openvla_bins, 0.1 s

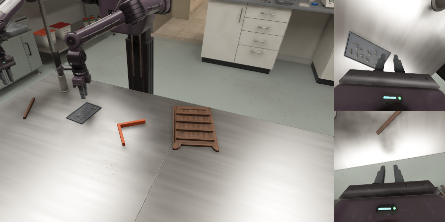R -801 -152 1186, -5 79 61, -42 54 -73, 24. L -422 -82 1200, -5 80 59, 2 -59 81, 24. Base. Camera 1490, 4 -80 -60

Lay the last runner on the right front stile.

130 130 127 128 131 130 116 128 128 128 128 128 128 55 128 128 128
